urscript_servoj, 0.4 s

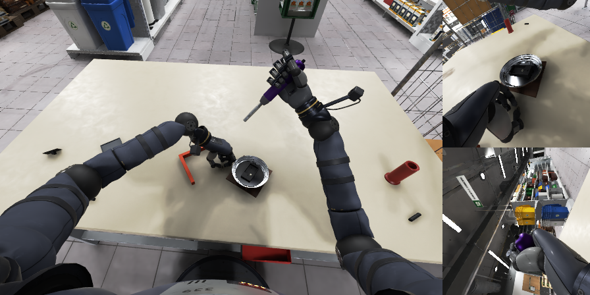R joints 22 16 -11 99 127 -32 35, 575 -100 1134, -8 71 70, 98 17 -6, 0, tips 35 61 105, 20 35 72, 5 35 71, -9 32 64, -22 31 60. L joints 47 26 -62 83 82 -65 -32, 488 25 759, -22 -4 -97, -23 97 1, 1, tips 18 -35 106, 18 -59 108, 6 -43 74, -10 -40 66, -21 -39 59. Torso joints 656. Base. Camera 125 5 1360, 60 4 -80, 7 -100 0
servoj([0.3847, 0.2726, -0.1904, 1.7298, 2.2212, -0.5656, 0.6194]) # right
rq_move(255) # right
set_thumb([0.035, 0.061, 0.105]) # right
set_index([0.020, 0.035, 0.072]) # right
set_middle([0.005, 0.035, 0.071]) # right
set_ring([-0.009, 0.032, 0.064]) # right
set_little([-0.022, 0.031, 0.060]) # right
servoj([0.8214, 0.4581, -1.0803, 1.4518, 1.4272, -1.1343, -0.5540]) # left
rq_move(252) # left
set_thumb([0.018, -0.035, 0.106]) # left
set_index([0.018, -0.059, 0.108]) # left
set_middle([0.006, -0.043, 0.074]) # left
set_ring([-0.010, -0.040, 0.066]) # left
set_little([-0.021, -0.039, 0.059]) # left
set_torso([0.656])
set_base([0.000, 0.000, 0.0000])

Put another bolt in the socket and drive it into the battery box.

servoj([0.3858, 0.2756, -0.1927, 1.7328, 2.2193, -0.5622, 0.6230]) # right
set_thumb([0.034, 0.072, 0.098]) # right
set_index([0.021, 0.045, 0.054]) # right
set_middle([0.006, 0.042, 0.053]) # right
set_ring([-0.009, 0.043, 0.053]) # right
set_little([-0.023, 0.042, 0.049]) # right
servoj([0.8164, 0.4568, -1.0807, 1.4447, 1.4260, -1.1289, -0.5626]) # left
set_thumb([0.018, -0.036, 0.106]) # left
set_index([0.018, -0.058, 0.108]) # left
set_base([0.000, 0.000, -0.0001])
